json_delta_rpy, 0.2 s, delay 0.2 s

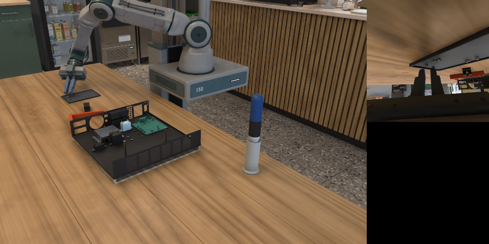R -272 -457 789, 59 -52 -62, 66 75 0, 10. Base. Camera 1146 -868 1304, -72 54 -43, 59 80 0

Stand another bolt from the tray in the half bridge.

{"arm": {"position": {"x": -0.1, "y": -0.6, "z": -4.4}, "rotation": {"roll": 0.0, "pitch": 0.0, "yaw": -1.7}}}
